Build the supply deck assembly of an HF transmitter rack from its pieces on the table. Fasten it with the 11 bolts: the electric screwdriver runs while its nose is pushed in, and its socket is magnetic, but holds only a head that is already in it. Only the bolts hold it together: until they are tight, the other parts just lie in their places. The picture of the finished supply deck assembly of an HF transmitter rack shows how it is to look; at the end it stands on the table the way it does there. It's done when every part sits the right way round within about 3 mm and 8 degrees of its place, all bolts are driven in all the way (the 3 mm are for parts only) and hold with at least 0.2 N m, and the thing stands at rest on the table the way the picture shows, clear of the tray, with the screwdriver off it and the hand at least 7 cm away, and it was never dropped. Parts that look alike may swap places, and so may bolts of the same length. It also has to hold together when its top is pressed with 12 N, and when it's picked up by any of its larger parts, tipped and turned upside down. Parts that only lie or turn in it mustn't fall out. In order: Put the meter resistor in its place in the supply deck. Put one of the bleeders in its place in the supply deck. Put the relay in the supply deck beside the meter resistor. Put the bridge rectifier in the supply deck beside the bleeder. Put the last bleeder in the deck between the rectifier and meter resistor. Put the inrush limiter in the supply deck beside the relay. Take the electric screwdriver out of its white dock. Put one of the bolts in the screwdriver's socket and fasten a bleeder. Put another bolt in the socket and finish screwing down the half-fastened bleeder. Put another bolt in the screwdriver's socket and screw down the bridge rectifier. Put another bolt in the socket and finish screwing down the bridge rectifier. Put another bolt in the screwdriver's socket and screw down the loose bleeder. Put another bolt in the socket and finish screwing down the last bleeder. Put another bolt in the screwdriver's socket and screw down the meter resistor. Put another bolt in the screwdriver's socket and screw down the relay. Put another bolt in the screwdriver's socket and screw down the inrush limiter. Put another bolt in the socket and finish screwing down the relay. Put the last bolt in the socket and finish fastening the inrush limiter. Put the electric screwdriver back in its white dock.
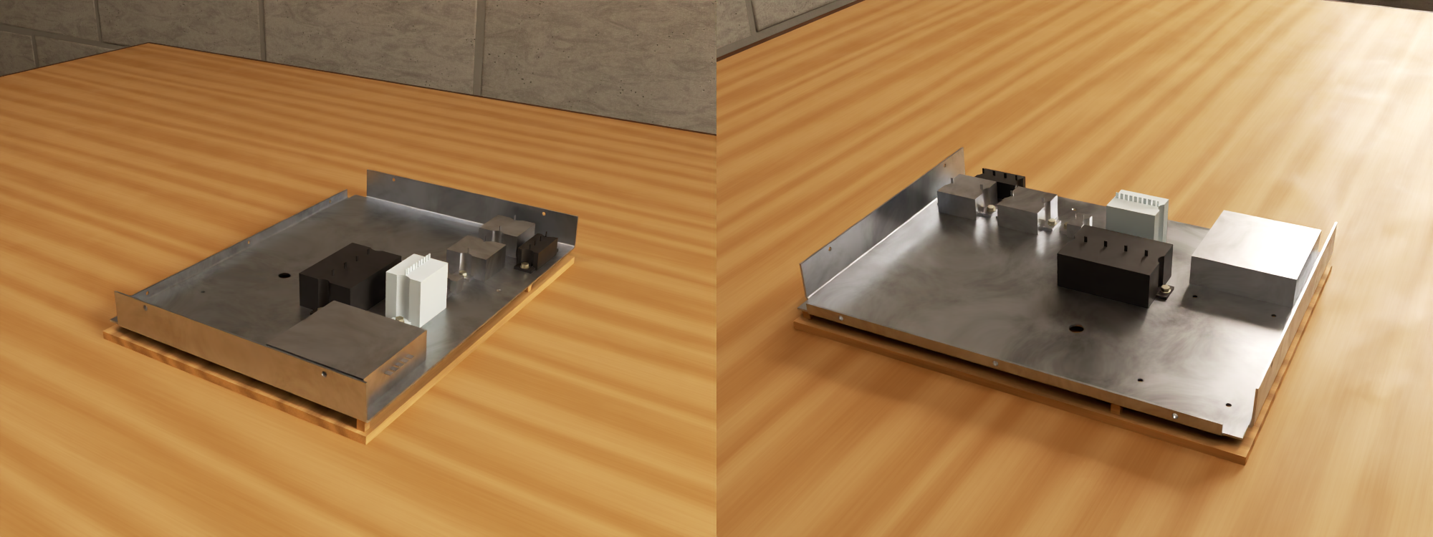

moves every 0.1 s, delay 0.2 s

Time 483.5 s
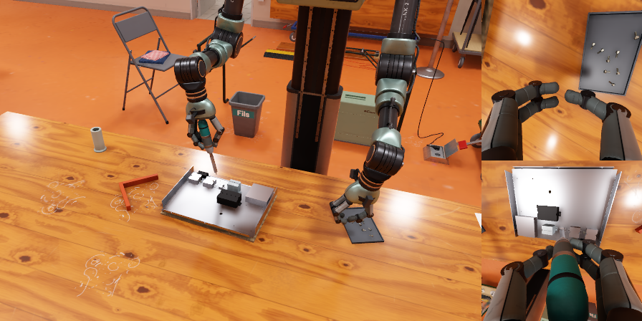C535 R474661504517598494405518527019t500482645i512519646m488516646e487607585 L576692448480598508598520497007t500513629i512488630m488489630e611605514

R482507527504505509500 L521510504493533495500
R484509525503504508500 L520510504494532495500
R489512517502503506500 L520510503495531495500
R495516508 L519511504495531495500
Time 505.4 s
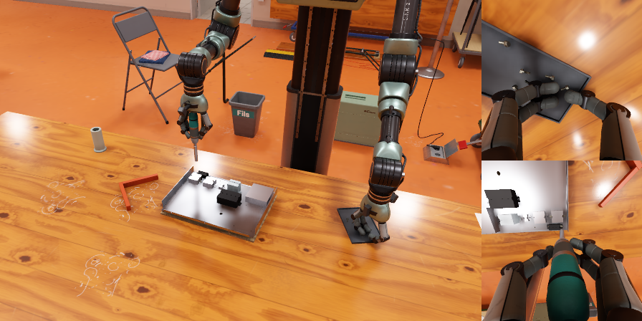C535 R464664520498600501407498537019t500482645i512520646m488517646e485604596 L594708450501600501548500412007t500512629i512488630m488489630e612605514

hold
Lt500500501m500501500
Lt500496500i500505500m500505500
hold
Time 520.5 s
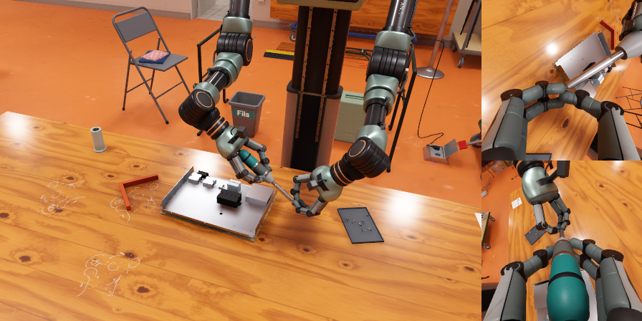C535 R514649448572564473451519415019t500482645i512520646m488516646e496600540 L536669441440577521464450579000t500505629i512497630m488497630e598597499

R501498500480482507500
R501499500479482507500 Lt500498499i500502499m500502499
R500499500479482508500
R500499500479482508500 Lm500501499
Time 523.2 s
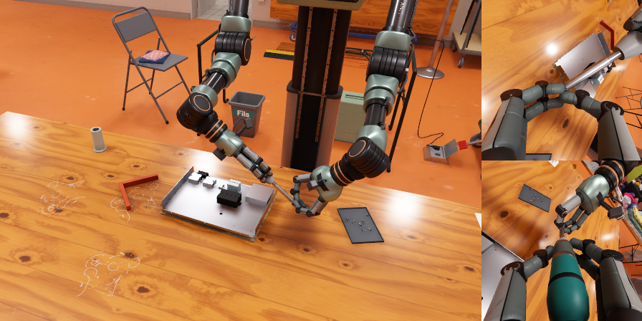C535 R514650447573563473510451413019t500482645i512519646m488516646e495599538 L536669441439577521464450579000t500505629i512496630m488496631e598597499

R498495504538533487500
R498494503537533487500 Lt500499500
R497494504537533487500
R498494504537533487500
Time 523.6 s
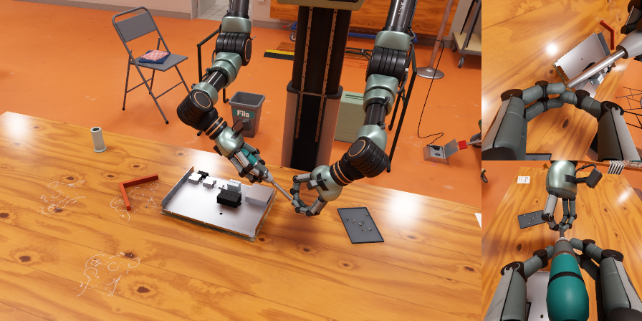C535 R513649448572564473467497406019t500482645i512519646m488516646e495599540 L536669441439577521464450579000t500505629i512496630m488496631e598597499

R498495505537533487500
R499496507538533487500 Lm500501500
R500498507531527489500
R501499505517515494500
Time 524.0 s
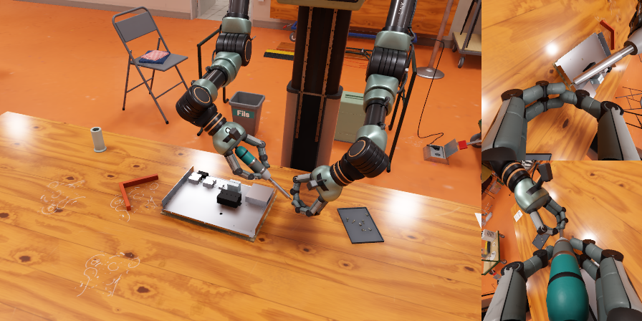C535 R512647450571565474432556453019t500482645i512520646m488516646e495600542 L536669441439577521464450579000t500506629i512497630m488496631e598597499

hold
hold
hold
hold
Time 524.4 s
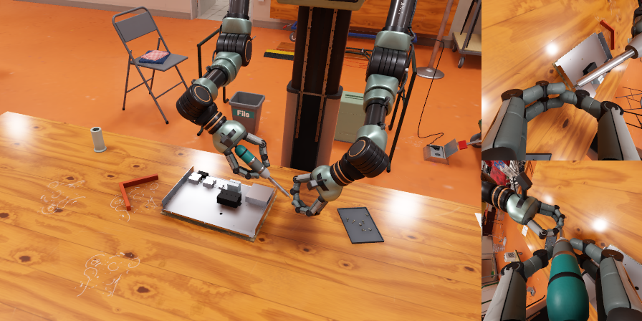C535 R513647451571565474430565471019t500482645i512520646m488516646e495601542 L536669441439577521464450579000t500506629i512497630m488496631e598597499

hold
hold
hold
hold
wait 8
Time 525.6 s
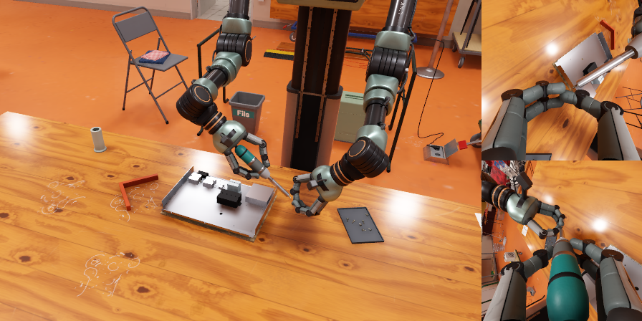C535 R513647451571565474430565471019t500482645i512520646m488516646e495601542 L536669441439577521464450579000t500506629i512497630m488496631e598597499

hold
hold
hold
hold
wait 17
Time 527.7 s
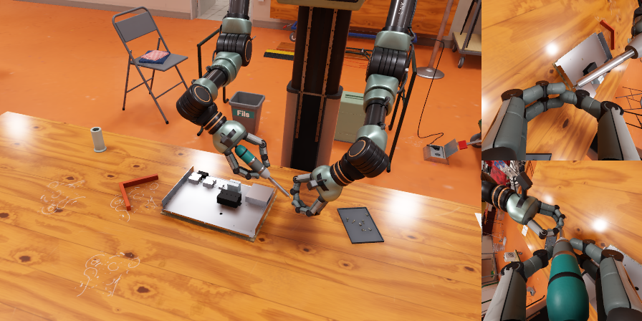C535 R513647451571565474430565471019t500482645i512520646m488516646e495601542 L536669441439577521464450579000t500506629i512497630m488496631e598597499

hold
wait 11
R499499504501501501500 L503500502m500500499
R494500511503502504500 L509504503498501498500t500502500i500497500m500498499
R489503521506503506500 L516508505497502495500t500505500i500494500m500494499
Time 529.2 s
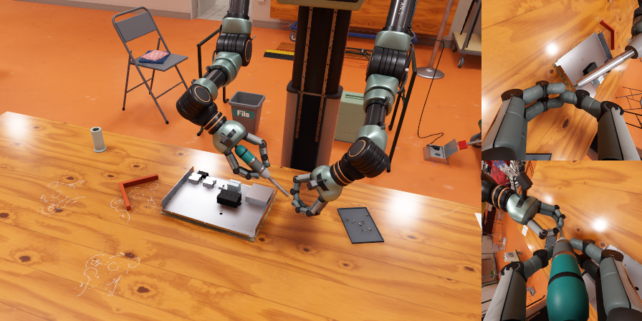C535 R513647451571565474430565471019t500482645i512520646m488516646e495601542 L536669441439577521464450579000t500506629i512497630m488496631e598597499

R483505531509505509500 L524512508495503492500t500507500i500492500m500493500
R479507538510507512500 L530515509494504491500
R478508541511508513500 L534518510493505490500
R477510543512508514500 L536519510493505489500
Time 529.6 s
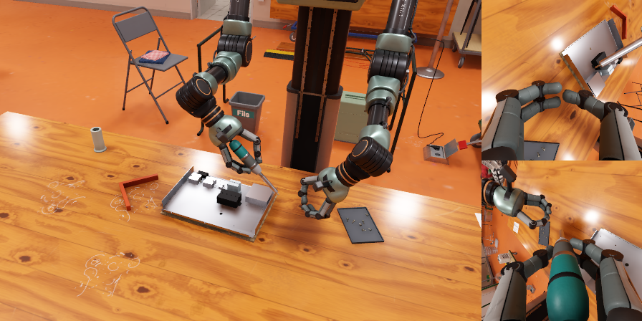C535 R505650463560577477420558484019t500482645i512520646m488516646e496605552 L546674443448584519463459583005t500512629i512490630m488490630e602600504

R477511543511509514500 L537520511493506489500
R476511543511509514500 L537519511493507489500
R476511544511510514500 L537520511493507488500
R476511542510510515500 L536519510494507488500
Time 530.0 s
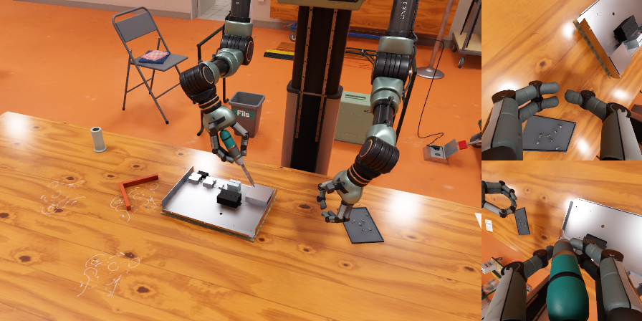C535 R495655481540590485409541504019t500482645i512520646m488516646e497608566 L562683447464592513465473590007t500513629i512489630m488489631e607604512

R477511542509510515500 L536519510494507488500
R477510542508510515500 L537520510494507489500
R477510542508511515500 L537520511494508489500
R479512540507510515500 L534518510495508489500
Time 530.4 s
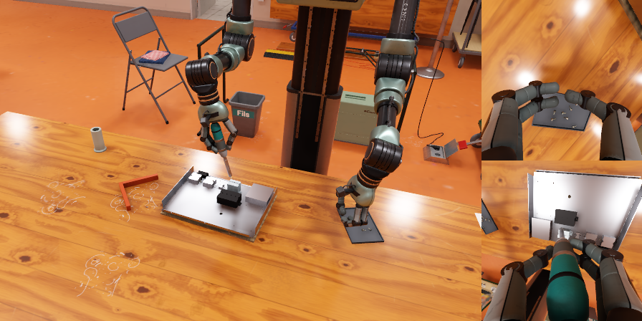C535 R484661500518598493405519523019t500482645i512519646m488516646e499609579 L578692451481598508472487595007t500513629i512489630m488489631e612606518

R482515534505508513500 L529516508496507490500
R486518525504507510500 L524513507496506492500
R493518513 L517509505497504494500
R499516505 L511506504498503496500
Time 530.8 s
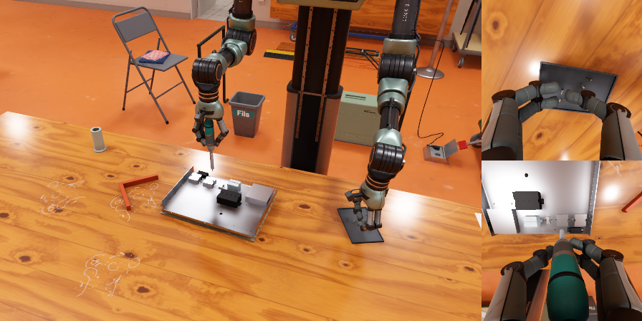C535 R476667514499600500407499536019t500482645i512519646m488516646e501608590 L591699454496600502481497598007t500513629i512489630m488489631e615607522

R500512502 L508504502499502498500
R500507501 L506502502499501498500
L503501502
R501499500
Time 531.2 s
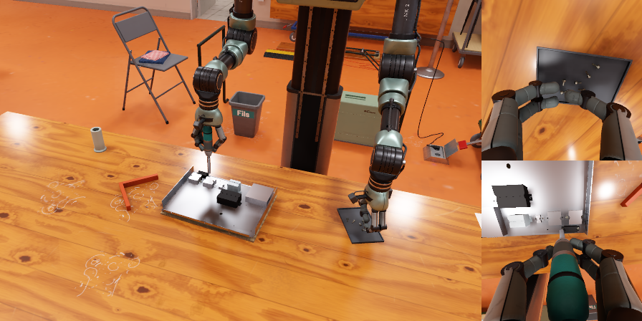C535 R475673515498600501407498537019t500482645i512519646m488516646e501607590 L595702455500600500484500599007t500513629i512489630m488489631e616607523

hold
hold
hold
hold
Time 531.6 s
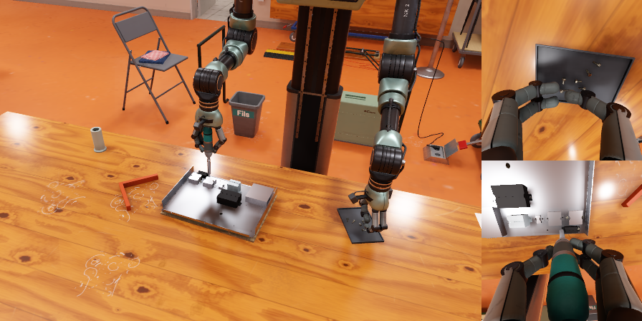C535 R475674515498600501407498537019t500482645i512519646m488516646e501608590 L595702455501600500484500599007t500513629i512489630m488489631e616607524

hold
hold
hold
hold
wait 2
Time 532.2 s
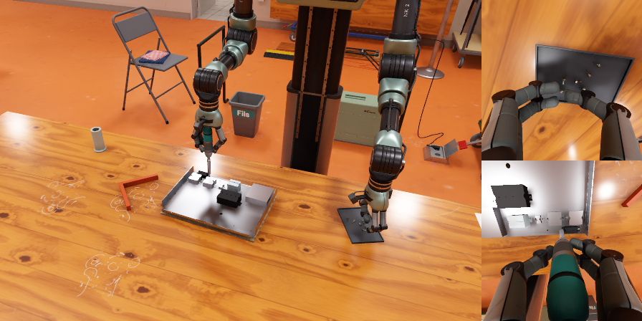C535 R475674515498600501407498537019t500482645i512519646m488516646e501608590 L595702455501600500484500599007t500513629i512489630m488489631e616607523

hold
hold
hold
hold
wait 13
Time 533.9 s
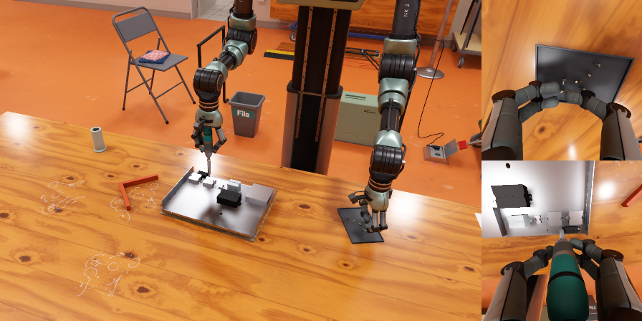C535 R475674515498600501407498537019t500482645i512519646m488516646e501608590 L595702455501600500484500599007t500513629i512489630m488489631e616607523

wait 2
R500499501
R499501502
R498502502
hold
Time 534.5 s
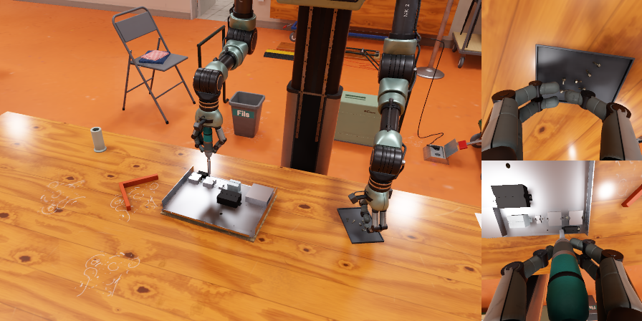C535 R475674515498600501407498537019t500482645i512519646m488516646e501608590 L595702455501600500484500599007t500513629i512489630m488489631e616607523

hold
hold
hold
hold
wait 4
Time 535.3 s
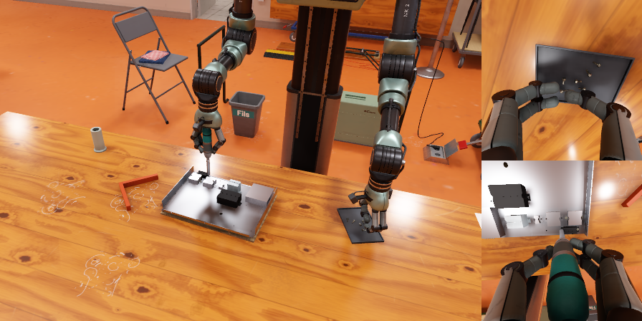C535 R475675515498600501407498537019t500482645i512519646m488516646e501607590 L595702455501600500484500599007t500513629i512489630m488489631e616607523

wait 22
R500499502
hold
R500499502
R500499501
R500500501
hold
R500500501
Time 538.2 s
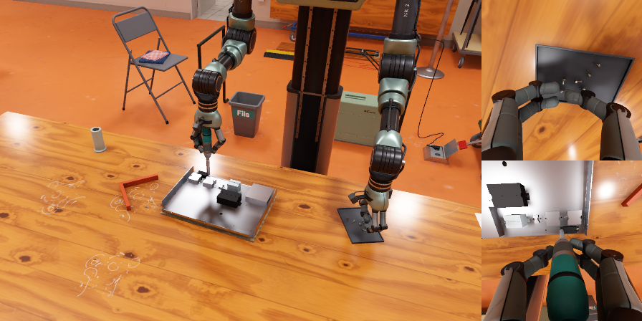C535 R474675516498600501407498537019t500482645i512519646m488516646e500607590 L595702455501600500484500599007t500513629i512489630m488489631e616607523

R500500501
R501501501
R500499501
R500498501
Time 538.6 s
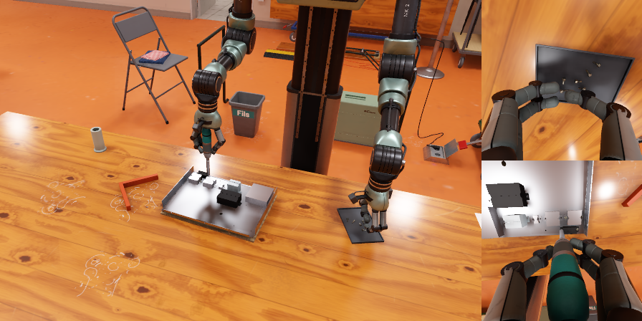C535 R474675516498600501407498537019t500482645i512519646m488516646e500607590 L596702455501600500484500599007t500513629i512489630m488489631e616607523

hold
hold
hold
hold
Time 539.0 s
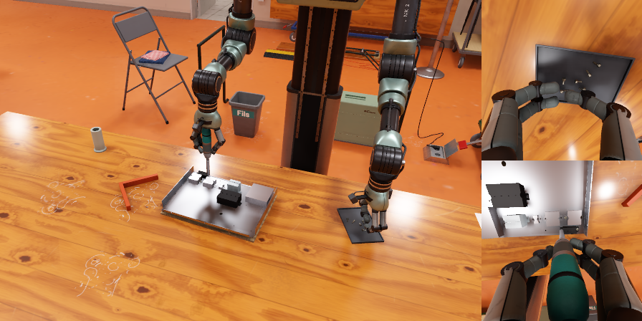C535 R474675516498600501407498537019t500482645i512519646m488516646e500607590 L595702455501600500484500599007t500513629i512489630m488489631e616607523

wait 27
R501497501
R501497500
hold
hold
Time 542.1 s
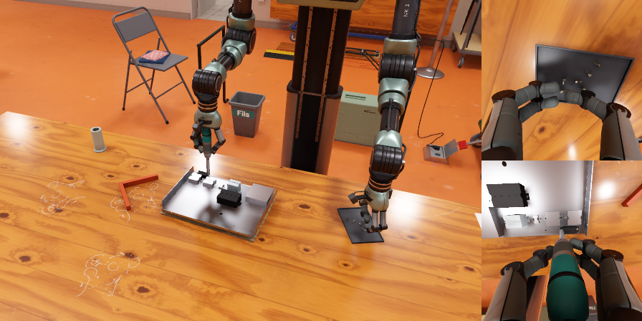C535 R474675516498600501407498537019t500482645i512519646m488516646e500607590 L595702455501600500484500599007t500513629i512489630m488489631e616607523

R500500501
hold
R500500501
R500500501
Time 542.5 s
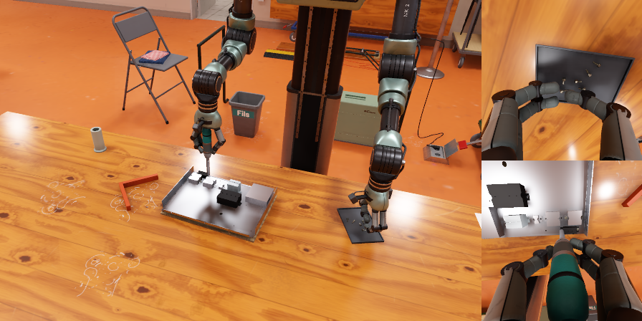C535 R474675516498600501407498537019t500482645i512519646m488516646e500607590 L595702455501600500484500599007t500513629i512489630m488489631e616607523

R500501501
R500499501
hold
hold
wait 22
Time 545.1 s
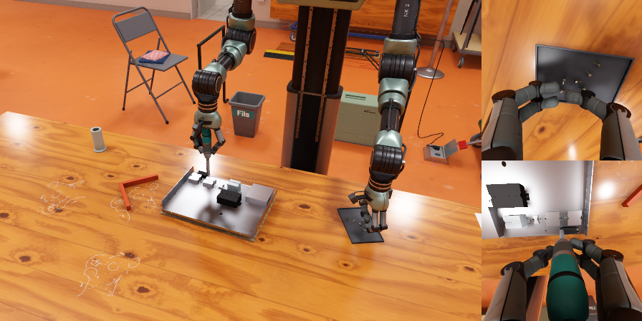C535 R474675516498600501407498537019t500482645i512519646m488516646e500607590 L595702455501600500484500599007t500513629i512489630m488489631e616607523

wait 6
R501498501
hold
R500497501i500476489
R500497500
hold
R501499501
R501500501
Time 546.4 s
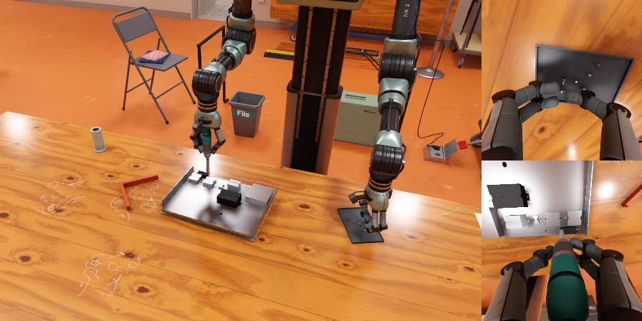C535 R474675516498600501407498537019t500482645i512519646m488516646e500607590 L595702455501600500484500599007t500513629i512489630m488489631e616607523

R500501501
hold
R500500501
R501500501
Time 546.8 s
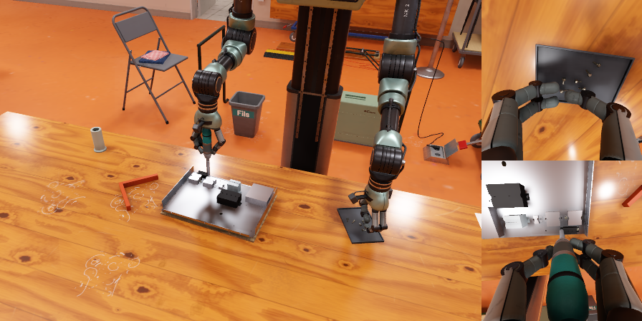C535 R474676516498600501407498537019t500482645i512519646m488516646e500607590 L595702455501600500484500599007t500513629i512489630m488489631e616607523

R501501501
hold
R500500500
hold
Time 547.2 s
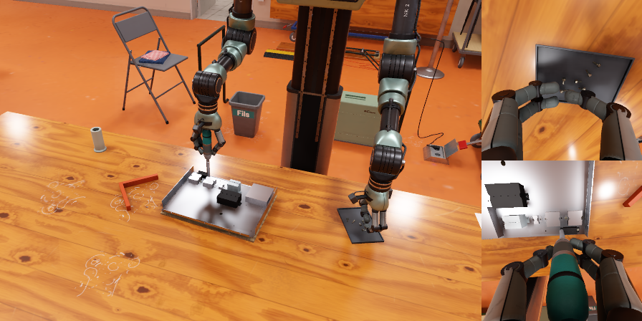C535 R474676516498600501407498537019t500482645i512519646m488516646e501607590 L595702455501600500484500599007t500513629i512489630m488489631e616607523

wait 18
R501499501
hold
hold
hold
hold
hold
hold
hold
hold
hold
hold
R500500501
R500502501
R501504502m500484494
R501505502
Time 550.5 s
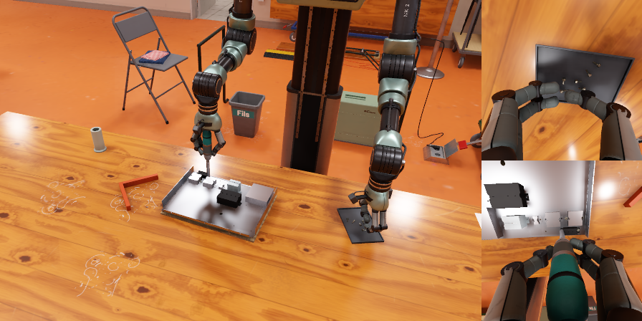C535 R474677515498600501407498537019t500482645i512519646m488516646e501607590 L595702455501600500484500599007t500513629i512489630m488489631e616607523

Ri500476490
R501503502
R500504502
R500504503
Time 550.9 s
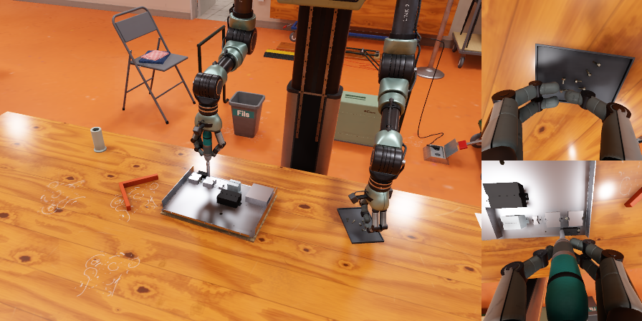C535 R475678515498600501407498537019t500482645i512519646m488516646e501608590 L596702455501600500484500599007t500513629i512489630m488489631e616607523

hold
R500504502
R500504501
R501504501
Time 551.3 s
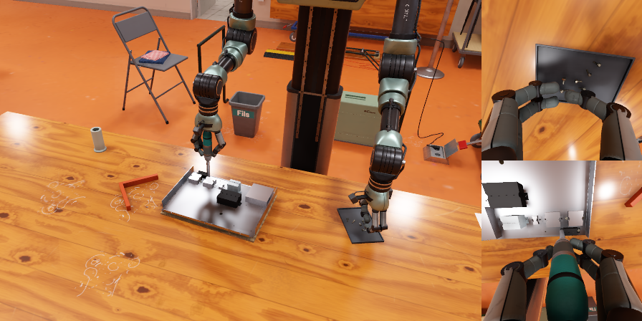C535 R475678516498600500407498537019t500482645i512519646m488516646e501608590 L596702455501600500484500599007t500513629i512489630m488489631e616607523

hold
R501504503
hold
R500504503
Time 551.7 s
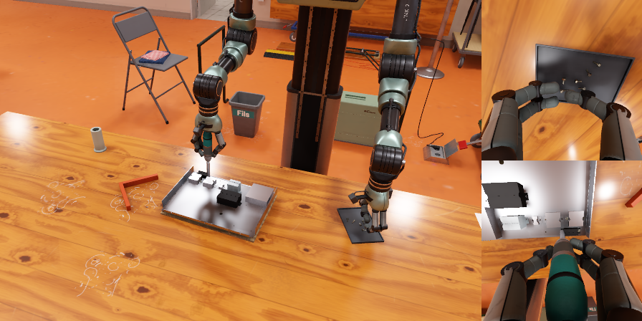C535 R475678515498600501407498537019t500482645i512519646m488516646e501608589 L596702455501600500484500599007t500513629i512489630m488489631e616607523

R499504502
R499505501
hold
R501504501
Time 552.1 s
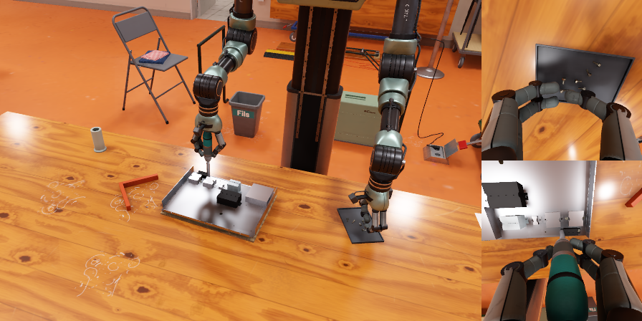C535 R474678515498600500407498537019t500482645i512519646m488516646e501608589 L596702455501600500484500599007t500513629i512489630m488489631e616607523

R501504502
R500505502
hold
hold
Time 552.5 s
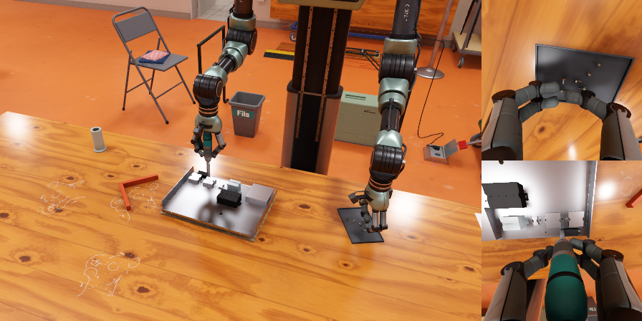C535 R475678515498600501407498537019t500482645i512519646m488516646e501608589 L596702455501600500484500599007t500513629i512489630m488489631e616607523

hold
hold
hold
Rt500525488
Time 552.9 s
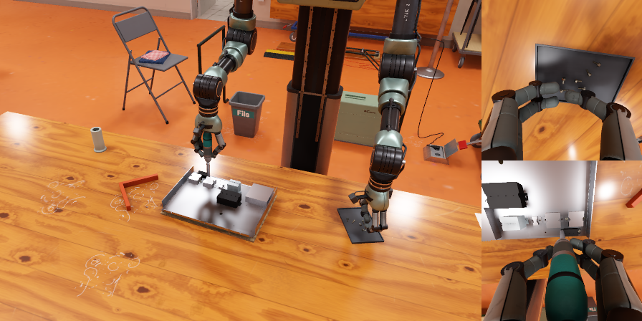C535 R475679515498600501407498537019t500482645i512519646m488516646e501608589 L596702455501600500484500599007t500513629i512489630m488489631e616607523

hold
R500504502
R500505502
hold
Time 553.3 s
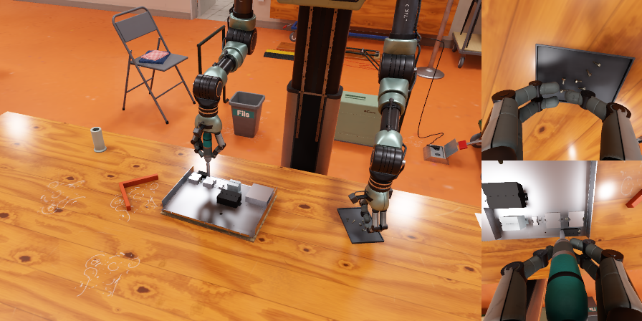C535 R474679515498600501407498537019t500482645i512519646m488517646e501608589 L596702455501600500484500599007t500513629i512489630m488489631e616607523

hold
hold
hold
hold
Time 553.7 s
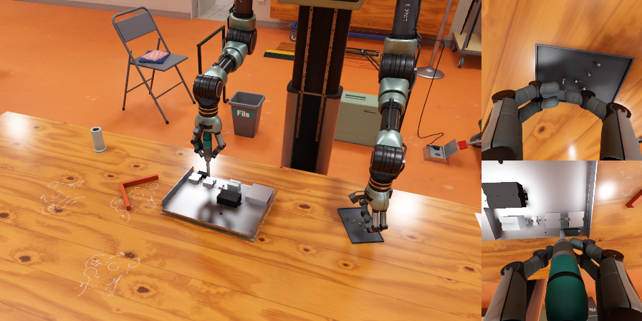C535 R475679515498600501407498537019t500482645i512520646m488516646e501608589 L596702455501600500484500599007t500513629i512489630m488489631e616607523

hold
hold
hold
hold
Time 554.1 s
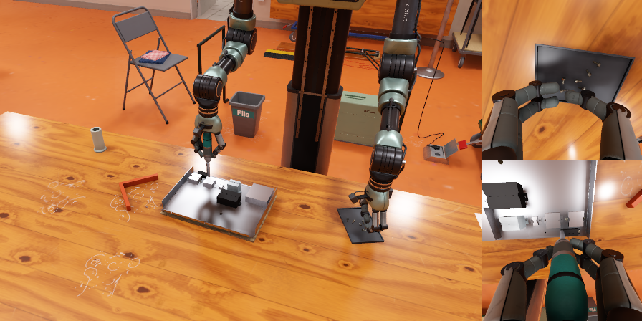C535 R474679515498600501407498537019t500482645i512520646m488516646e501608589 L596702455501600500484500599007t500513629i512489630m488489631e616607523

hold
R500503502
R500500502
R500498502
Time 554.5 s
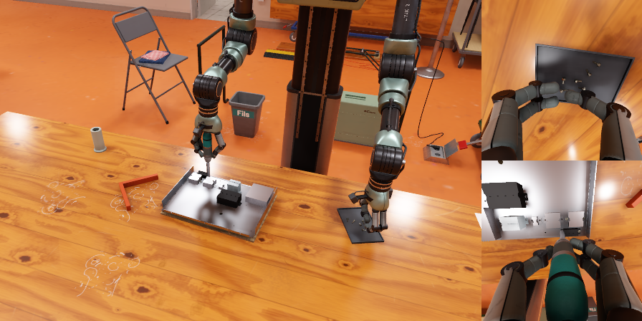C535 R474679515498600501407498537019t500482645i512520646m488516646e501608589 L596702455501600500484500599007t500513629i512489630m488489631e616607523

R500496502
R500495502
R500493502
R501492501
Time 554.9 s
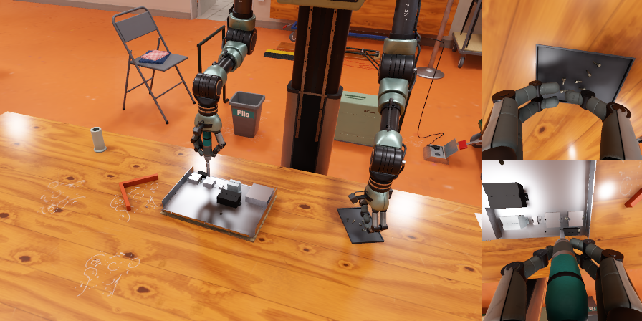C535 R474678516498600501407498537019t500482645i512520646m488516646e501608590 L595702455501600500484500599007t500513629i512489630m488489631e616607523

R501495501
hold
hold
hold
